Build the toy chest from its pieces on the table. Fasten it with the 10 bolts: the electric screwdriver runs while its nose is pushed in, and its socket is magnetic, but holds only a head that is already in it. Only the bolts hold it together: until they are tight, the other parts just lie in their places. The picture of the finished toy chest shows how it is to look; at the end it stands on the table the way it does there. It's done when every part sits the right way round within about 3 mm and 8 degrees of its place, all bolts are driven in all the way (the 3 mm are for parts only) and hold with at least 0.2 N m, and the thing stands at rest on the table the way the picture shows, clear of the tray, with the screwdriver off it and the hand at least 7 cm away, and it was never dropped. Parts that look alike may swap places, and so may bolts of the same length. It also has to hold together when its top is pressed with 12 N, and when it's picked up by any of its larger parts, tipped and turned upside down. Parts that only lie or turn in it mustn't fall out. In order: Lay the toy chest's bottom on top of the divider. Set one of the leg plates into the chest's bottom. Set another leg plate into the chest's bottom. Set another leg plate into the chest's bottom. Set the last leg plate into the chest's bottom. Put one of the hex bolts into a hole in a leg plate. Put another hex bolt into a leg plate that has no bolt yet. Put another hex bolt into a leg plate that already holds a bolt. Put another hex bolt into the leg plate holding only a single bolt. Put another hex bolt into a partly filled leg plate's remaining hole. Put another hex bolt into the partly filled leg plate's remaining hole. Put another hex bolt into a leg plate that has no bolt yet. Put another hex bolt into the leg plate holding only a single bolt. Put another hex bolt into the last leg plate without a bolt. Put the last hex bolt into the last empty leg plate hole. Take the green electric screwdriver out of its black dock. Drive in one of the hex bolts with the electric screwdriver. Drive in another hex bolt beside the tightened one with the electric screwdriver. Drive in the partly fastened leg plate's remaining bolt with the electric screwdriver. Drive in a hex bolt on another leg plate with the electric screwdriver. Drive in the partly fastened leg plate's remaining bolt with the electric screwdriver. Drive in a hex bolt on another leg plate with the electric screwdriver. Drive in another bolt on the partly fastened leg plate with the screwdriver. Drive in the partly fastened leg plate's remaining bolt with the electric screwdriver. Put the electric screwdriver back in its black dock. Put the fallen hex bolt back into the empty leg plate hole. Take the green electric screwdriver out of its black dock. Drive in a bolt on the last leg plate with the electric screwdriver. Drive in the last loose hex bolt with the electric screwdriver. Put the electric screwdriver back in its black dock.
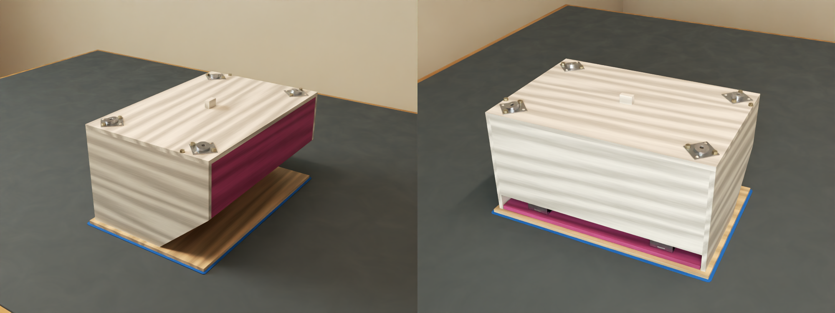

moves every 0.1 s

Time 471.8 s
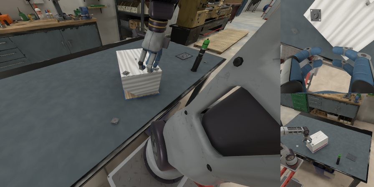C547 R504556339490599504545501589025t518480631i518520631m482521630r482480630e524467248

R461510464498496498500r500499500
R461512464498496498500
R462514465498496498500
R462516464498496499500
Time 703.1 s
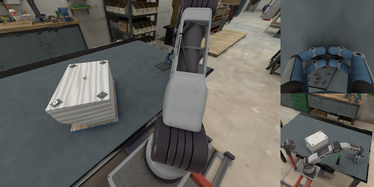C546 R570606446502600503578500437005t518490630i518510630m482511630r482489631e547509358

hold
hold
hold
hold
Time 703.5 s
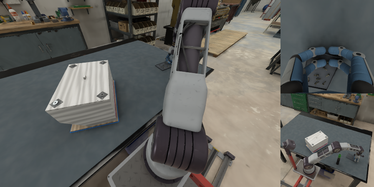C546 R570606446502600503578500437005t518490630i518510630m482511630r482489631e547509358

hold
hold
hold
hold
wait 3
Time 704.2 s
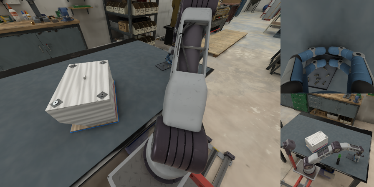C546 R570605446502600503578500437005t518490630i518510630m482511630r482489631e547509358

hold
hold
hold
hold
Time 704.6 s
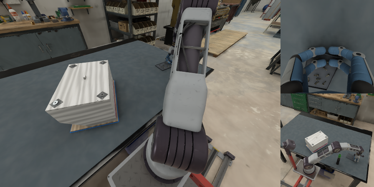C546 R570606446502600503578500437005t518490630i518510630m482511630r482489631e547509358

hold
hold
hold
hold
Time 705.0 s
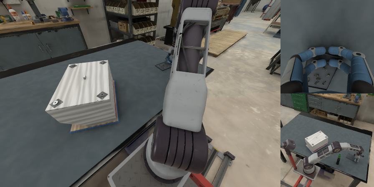C546 R570606446502600503578500437005t518490630i518510630m482511630r482489631e547509358

hold
hold
hold
hold
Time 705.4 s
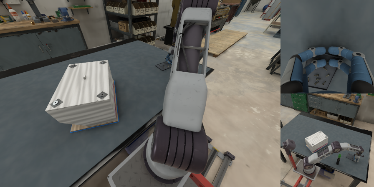C546 R570606446502600503578500437005t518490630i518510630m482511630r482489631e547509358

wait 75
R501499499
hold
hold
hold
hold
hold
hold
hold
hold
hold
hold
hold
hold
hold
hold
hold
hold
hold
hold
hold
hold
hold
hold
hold
hold
hold
hold
hold
hold
hold
hold
hold
hold
hold
hold
hold
hold
hold
hold
hold
hold
hold
hold
hold
hold
hold
hold
hold
hold
hold
hold
hold
hold
hold
Rt500501500r500501500
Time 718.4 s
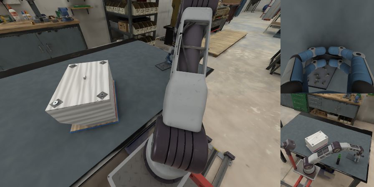C546 R570605446502600503578500437005t518490630i518510630m482511630r482489631e547509358

Rt500504500i500496500m500496500r500504500
Rt500505500m500495500r500505500
Rt500504500i500495500m500495500r500505500
Rt500499500i500499500m500499499r500501499
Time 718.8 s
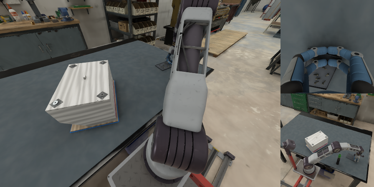C546 R570605446502600503578500437000t518494631i518507631m482509631r482492632e547509358

Rt500499499i500499499m500498498r500503498
hold
hold
hold
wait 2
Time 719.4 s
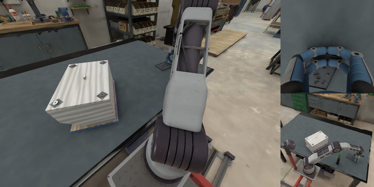C546 R570605446502600503578500437000t518492630i518507630m482509631r482492631e547509358

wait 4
R500498500
R500493500e500493500
R500488500
R500489500e500488500
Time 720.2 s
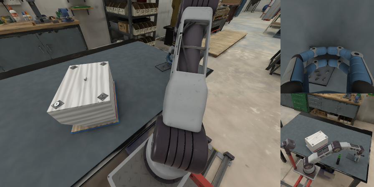C546 R570604446502600504578500437000t518492630i518507630m482509631r482492631e547509358

hold
hold
hold
hold
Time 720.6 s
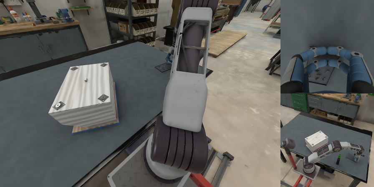C546 R567606443502600503578500437000t518492630i518507630m482509631r482492631e545509356

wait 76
Rt500501500i500499499m500497498r500503498
R499498499500499501500i500498499m500496498r500504498
R496496498501498501500r500504497
R489492495504494504500t500501499
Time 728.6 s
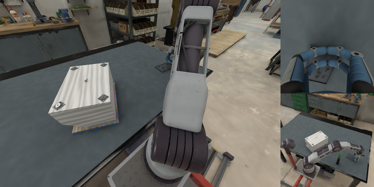C546 R566605443501600504579502439000t518493630i518507630m482509631r482492631e544508355

R479488492506489507500
R469483488509484510500
R461481485511481512500
R456479483512479513500
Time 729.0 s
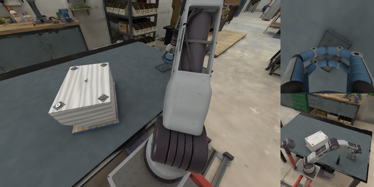C546 R553598438485598516589520460000t518493629i518506630m482509631r482492631e542498346

R454479482512479514500
R451480480512479514500
R450480478512479514500
R449479478511479513500
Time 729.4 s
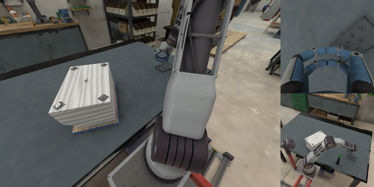C546 R533590430462589524591541491000t518493629i518506630m482509631r482492631e539488336

R451478478511480513500
R451478477510480513500
R452479476510480513500
R451480476510481513500
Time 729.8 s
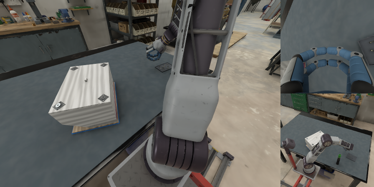C546 R513581420442578523581554522000t518493629i518506630m482509631r482492631e535483328

R452480476511481513500
R452480476511481513500
R452480476511480512500
R452480476510480512500
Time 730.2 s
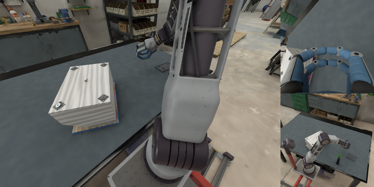C546 R493572411425564516562560550000t518493629i518506630m482509631r482492631e531479323

R452480476510480512500
R453480476510481513500r500504498
R453481476510481513500
R453482475510481513500
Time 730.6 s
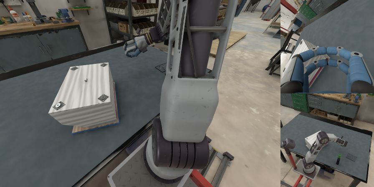C546 R473564400413549502536560572000t518493629i518506630m482509631r482492631e526478322

R453482475510481512500
R453483475510481512500
R453484476511480512500
R454485475511480513500
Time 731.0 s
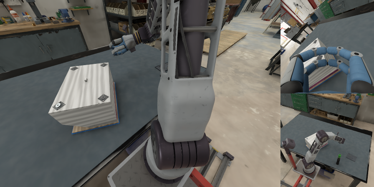C546 R454557390408536484505551586000t518493629i518506630m482509631r482492631e520479323

R455486475511480513500
R455487474510480513500
R454488473510480513500
R454490473511480513500
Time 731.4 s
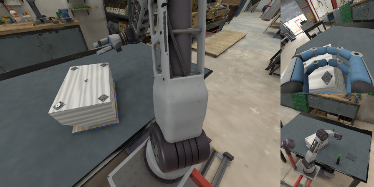C546 R436551378410523463473536589000t518493629i518506630m482509631r482492631e512482326

R455491474512479513500
R456494474512478514500
R457497474512478514500
R462504476510480513500
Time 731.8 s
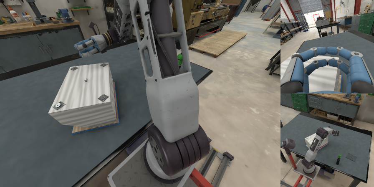C546 R419549367421516441442513581000t518493629i518506630m482509631r482492631e501487330

R468508480509483511500
R477511486506488508500
R484510491504493505500
R492509496
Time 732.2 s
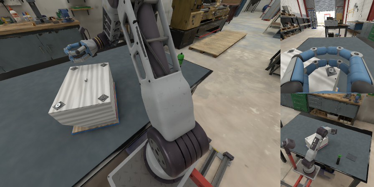C546 R410553361429514431430501571000t518493629i518506630m482509631r482492631e492492334

R497506498
hold
hold
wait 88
R500501501
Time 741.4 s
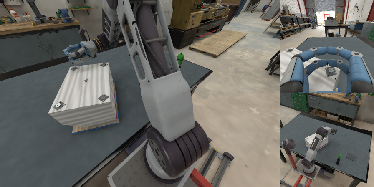C546 R410554361429514431430501572000t518493629i518506630m482509631r482492631e491493335

R501503501
R502505502
R503507503501500501500
R504510504
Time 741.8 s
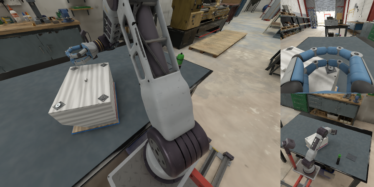C546 R411556362429514431430499572000t518493629i518506630m482509631r482492631e491494336

R504511504501499501500
R503510503
R502507502
R501505501
